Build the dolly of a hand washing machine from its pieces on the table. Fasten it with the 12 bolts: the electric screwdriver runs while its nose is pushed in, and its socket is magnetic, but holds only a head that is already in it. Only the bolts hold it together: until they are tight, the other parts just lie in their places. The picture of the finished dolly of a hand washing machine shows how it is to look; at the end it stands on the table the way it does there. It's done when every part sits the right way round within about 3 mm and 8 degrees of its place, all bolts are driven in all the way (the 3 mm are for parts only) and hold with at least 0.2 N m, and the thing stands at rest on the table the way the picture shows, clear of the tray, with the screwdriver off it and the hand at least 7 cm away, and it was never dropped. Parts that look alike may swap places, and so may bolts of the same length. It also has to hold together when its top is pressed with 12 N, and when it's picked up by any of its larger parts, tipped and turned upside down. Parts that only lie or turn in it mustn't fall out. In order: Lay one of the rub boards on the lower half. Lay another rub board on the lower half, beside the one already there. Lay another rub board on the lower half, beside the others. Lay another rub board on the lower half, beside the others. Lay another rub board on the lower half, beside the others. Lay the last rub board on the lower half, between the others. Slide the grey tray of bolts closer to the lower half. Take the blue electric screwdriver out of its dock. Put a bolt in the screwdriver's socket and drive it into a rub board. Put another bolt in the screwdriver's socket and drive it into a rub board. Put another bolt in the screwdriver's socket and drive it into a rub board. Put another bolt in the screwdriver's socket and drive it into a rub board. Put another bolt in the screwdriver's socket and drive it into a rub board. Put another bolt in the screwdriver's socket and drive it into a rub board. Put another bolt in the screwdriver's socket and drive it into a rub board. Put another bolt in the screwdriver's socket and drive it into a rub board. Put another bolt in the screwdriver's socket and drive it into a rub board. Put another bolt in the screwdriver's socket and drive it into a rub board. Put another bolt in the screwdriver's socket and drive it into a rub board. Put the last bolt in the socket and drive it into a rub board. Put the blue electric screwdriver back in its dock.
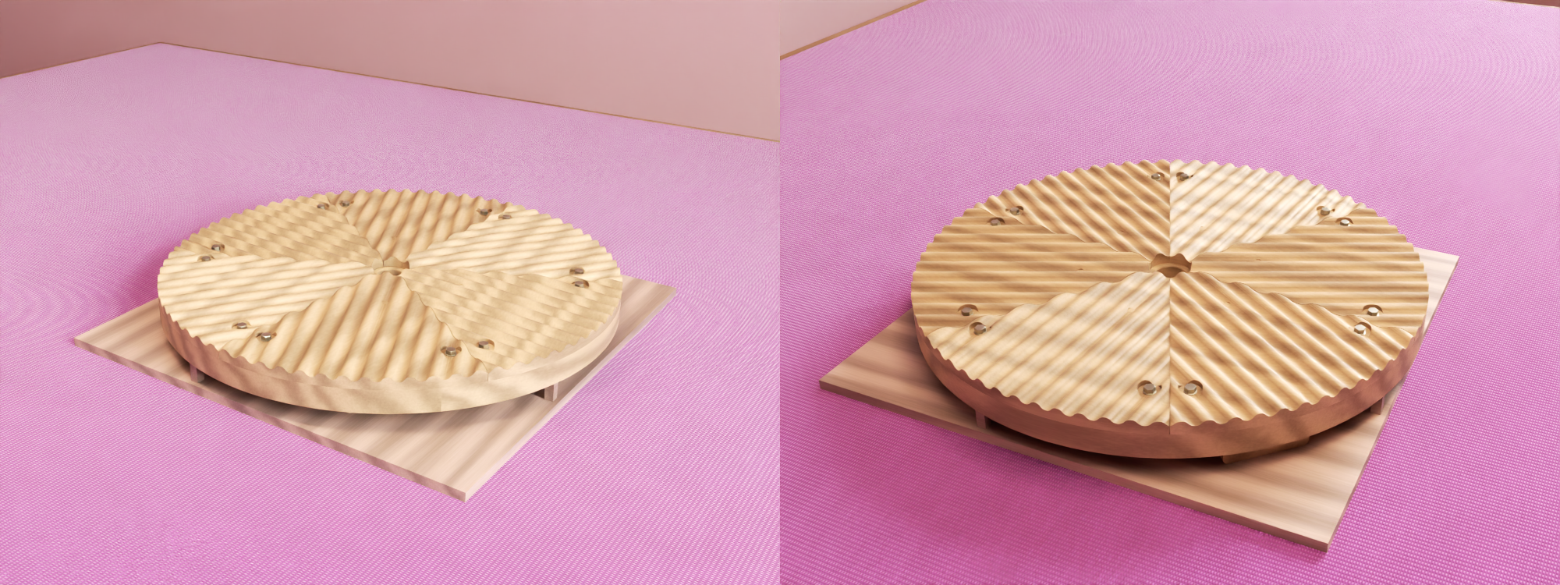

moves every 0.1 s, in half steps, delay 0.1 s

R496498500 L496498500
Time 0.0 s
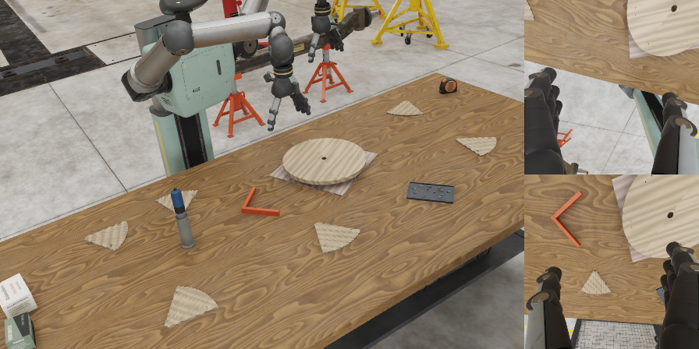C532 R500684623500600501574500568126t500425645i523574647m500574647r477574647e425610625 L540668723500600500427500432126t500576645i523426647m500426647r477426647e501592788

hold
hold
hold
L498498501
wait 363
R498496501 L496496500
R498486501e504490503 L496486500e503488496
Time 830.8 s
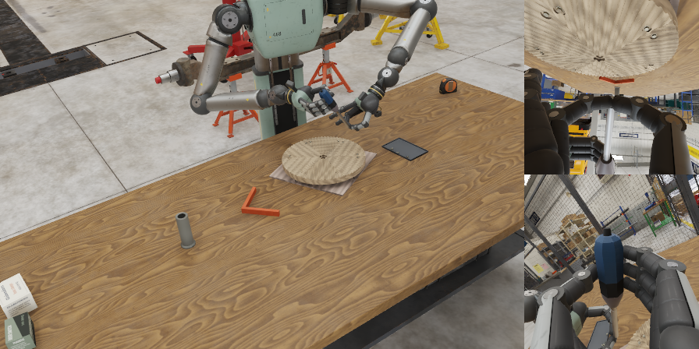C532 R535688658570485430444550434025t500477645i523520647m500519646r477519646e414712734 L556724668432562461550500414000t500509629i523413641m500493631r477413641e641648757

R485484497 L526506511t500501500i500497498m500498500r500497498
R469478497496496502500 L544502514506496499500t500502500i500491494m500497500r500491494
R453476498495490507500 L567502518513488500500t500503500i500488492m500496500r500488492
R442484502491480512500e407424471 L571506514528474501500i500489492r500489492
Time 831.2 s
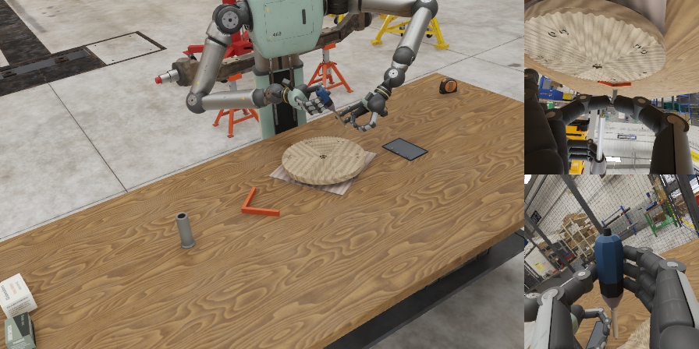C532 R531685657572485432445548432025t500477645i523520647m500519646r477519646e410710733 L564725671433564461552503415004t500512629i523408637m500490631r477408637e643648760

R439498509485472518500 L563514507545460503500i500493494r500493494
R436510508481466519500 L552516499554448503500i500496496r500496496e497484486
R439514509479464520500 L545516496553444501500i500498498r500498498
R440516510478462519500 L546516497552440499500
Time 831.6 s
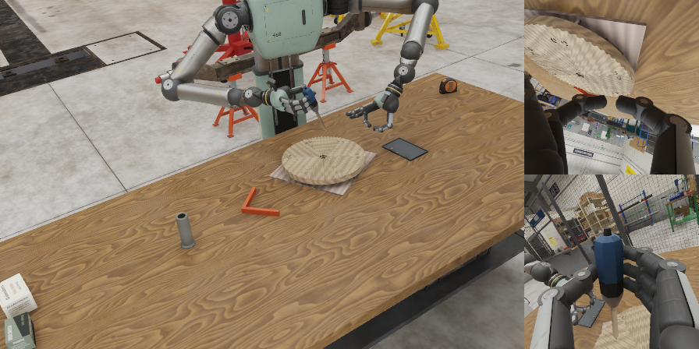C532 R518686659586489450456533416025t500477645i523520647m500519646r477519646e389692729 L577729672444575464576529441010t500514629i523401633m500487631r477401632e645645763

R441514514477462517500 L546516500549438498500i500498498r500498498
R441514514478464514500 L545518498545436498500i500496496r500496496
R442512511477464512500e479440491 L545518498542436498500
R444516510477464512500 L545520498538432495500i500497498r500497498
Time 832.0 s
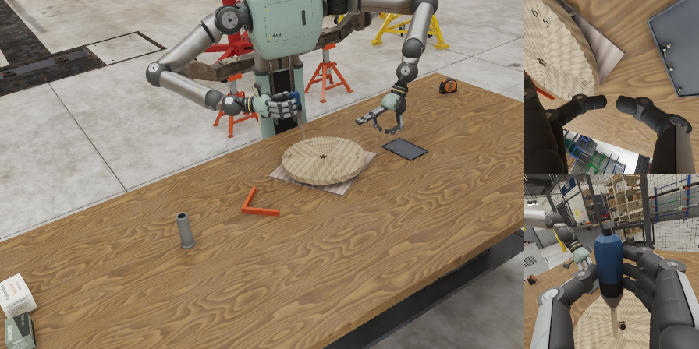C532 R505690662597494477478514403025t500477645i523520647m500519646r477519646e378674727 L588733671460587471591541495010t500514629i523402633m500487631r477402633e643644759

R452520508480468509500 L542518498535432492500
R465528508485476506500 L541522500533432493500i500496496r500496496
R478534505490484503500 L543524499527434492500
R491536505496492500500 L532536501519448492500i500498498r500498498
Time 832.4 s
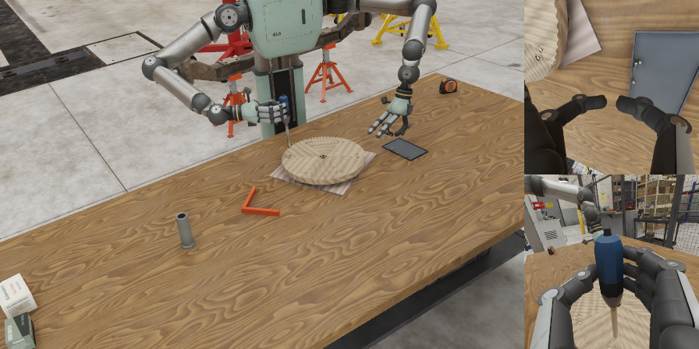C532 R496695664600499498498500400025t500477645i523520647m500519646r477519646e376667725 L598738671477595478581531550010t500514629i523399630m500487631r477399630e640644753

R499532503 L521548500511466496500
R502528504 L512550500505484497500e484518479
R501522502 L503540501
R501512502 L501524502
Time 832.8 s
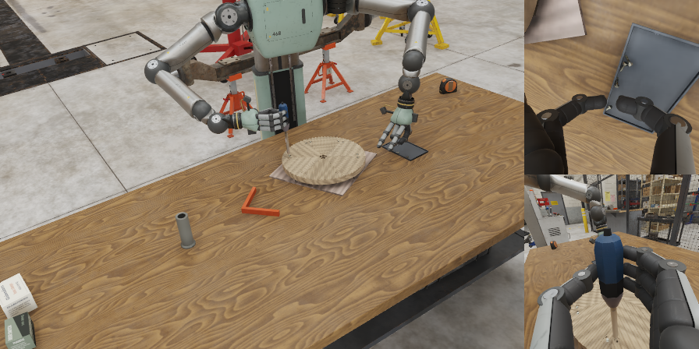C532 R495702664600499500500499400025t500477645i523520647m500519646r477519646e378670725 L602748670484597482569524569010t500514629i523397629m500487631r477397629e637648748

L500510504500500500500
hold
hold
L499498503
hold
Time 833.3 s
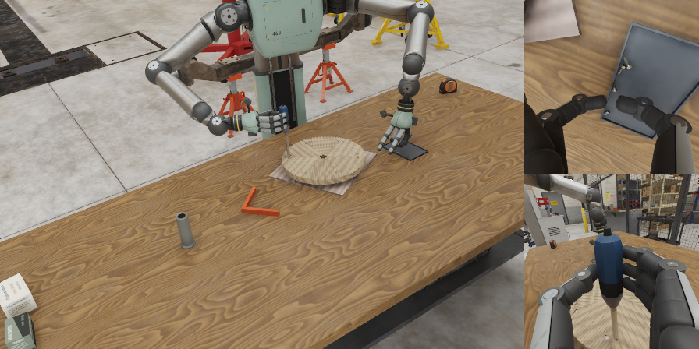C532 R495704664600499500500499400025t500477645i523520647m500519646r477519646e379671724 L602750670484597482569524569010t500514629i523397629m500487631r477397629e636649748

hold
hold
hold
hold
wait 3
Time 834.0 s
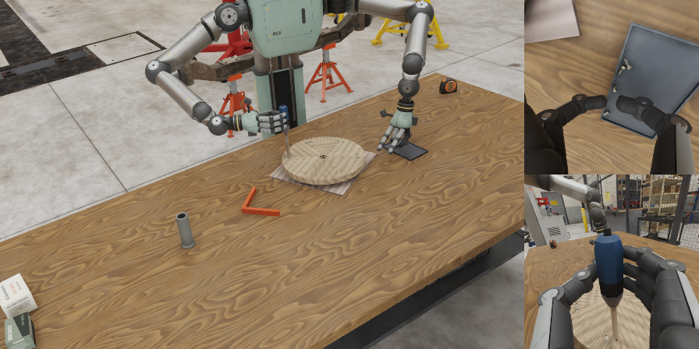C532 R495704664600499500500499400025t500477645i523520647m500519646r477519646e379671724 L602750671484597482569524569010t500514629i523397629m500487631r477397629e636649748

hold
hold
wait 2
R499498503
R500502500
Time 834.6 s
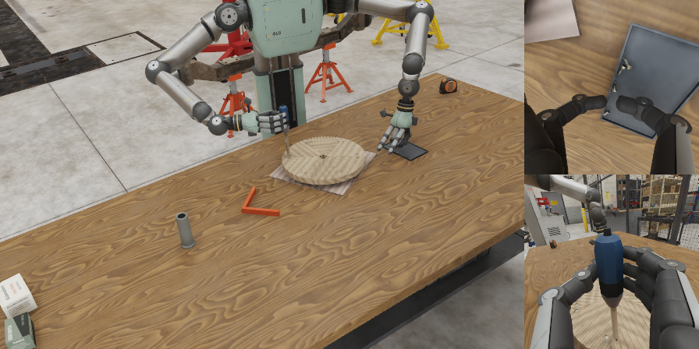C532 R495704664600499500500499400025t500477645i523520647m500519646r477519646e379671724 L602750671484597482569524569010t500514629i523397629m500487631r477397629e636649748

R500504500
hold
hold
hold
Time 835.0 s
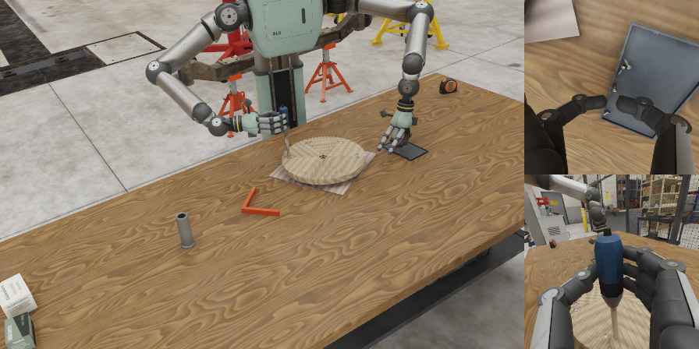C532 R495705664600499500500499400025t500477645i523520647m500519646r477519646e379671724 L602750671484597482569524569010t500514629i523397629m500487631r477397629e636649748

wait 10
R501502502
R501508502
R501508502
hold
hold
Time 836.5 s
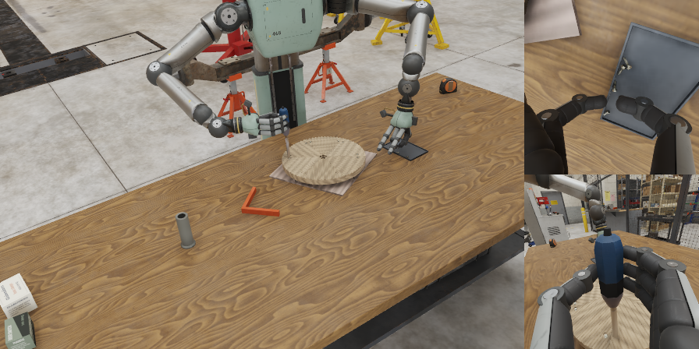C532 R495706664600499500500499400025t500477645i523520647m500519646r477519646e380672724 L602750671484597482569524569010t500514629i523397629m500487631r477397629e636649748

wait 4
R499500503499500503500
R499504503500500504500
R499506503500500504500
hold
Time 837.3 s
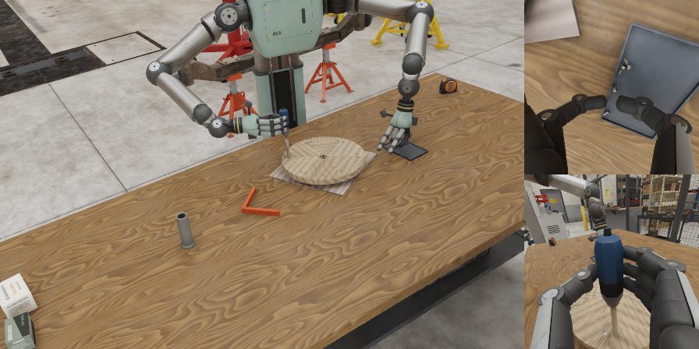C532 R495707664600500500500499400025t500477645i523520647m500519646r477519646e380672724 L602750671484597482569524569010t500514629i523397629m500487631r477397629e636649748

R499504503
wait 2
R499506503
R499508503
R499510503
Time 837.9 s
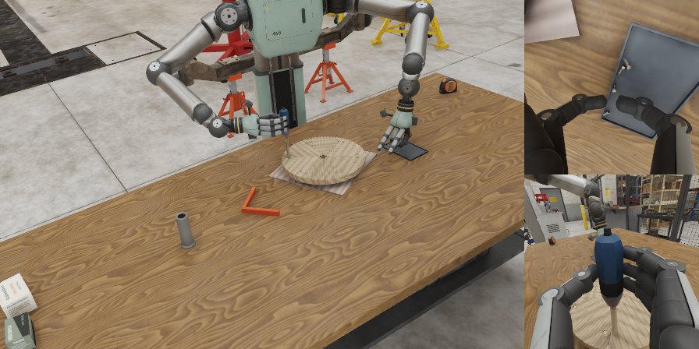C532 R496707664600501500500499400025t500477645i523520647m500519646r477519646e380672724 L602750671484597482569524569010t500514629i523397629m500487631r477397629e636650748

R497510504
hold
R499510503 L500504500500498500500
R499510503 L498512501500496500500
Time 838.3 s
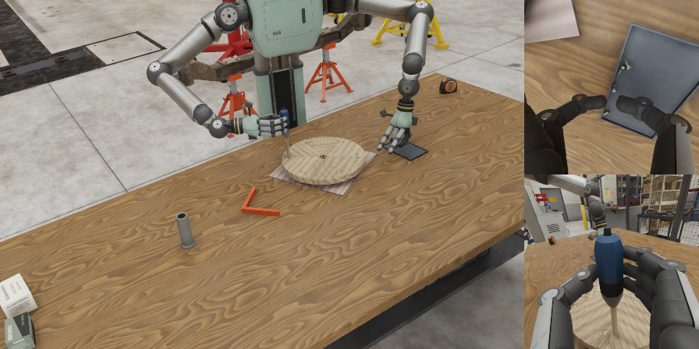C532 R496708664600501500500499400025t500477645i523520647m500519646r477519646e380672724 L602750671484597482569524569010t500514629i523397629m500487631r477397629e636649747

L498516501500496500500
R497510504 L500516500500496500500
R497512504 L500514500
L498510501
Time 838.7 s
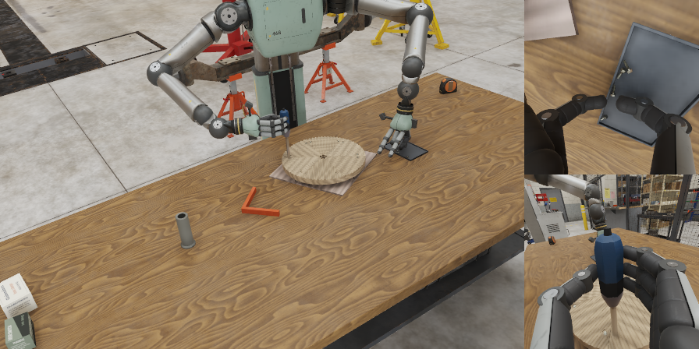C532 R496708664600501500500498400025t500477645i523520647m500519646r477519646e380672723 L602754670485597482567524571010t500514629i523397629m500487631r477397629e635651747

L498508501
L500506500
hold
hold
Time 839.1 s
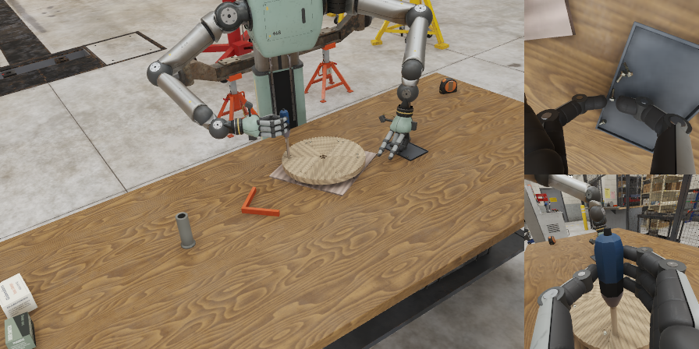C532 R496708664600500500500498400025t500477645i523520647m500519646r477519646e380673723 L602756670485597481566524571010t500514629i523397629m500487631r477397629e635652746

Lt500498500m500502500
R499510503 Lt500495500m500505500
R499512503 Lm500505500
Lt500495500m500505500
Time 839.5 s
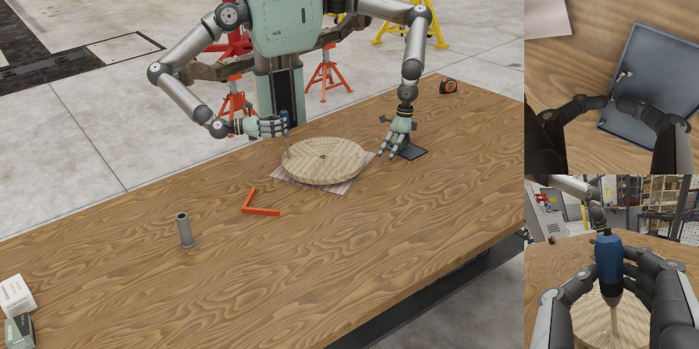C532 R496708664600500501501498400025t500477645i523520647m500519646r477519646e380673723 L602756670485597482566524571007t500513629i523397629m500488631r477397629e635652746

Lt500496500m500505500
Lt500501500m500501499
Lt500499498i500503503m500504497r500503503
Li500505505r500505505
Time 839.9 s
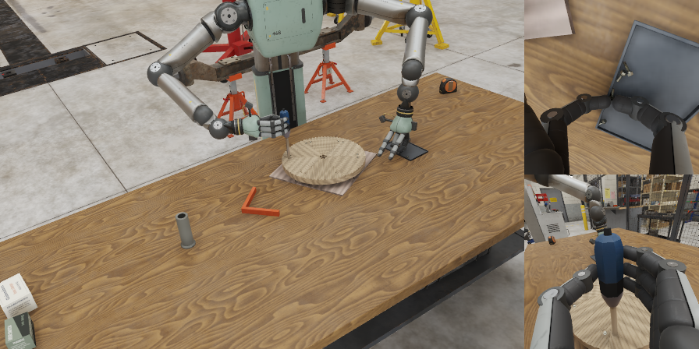C532 R496708664600500501501498400025t500477645i523520647m500519646r477519646e381673723 L602756670485597481566524571001t500510630i523397629m500492631r477397629e635652746

Lt500498498i500506505m500504498r500506505
L503500505
L504500507t500498499
R497510504 L507498508502500499500i500499499r500499499
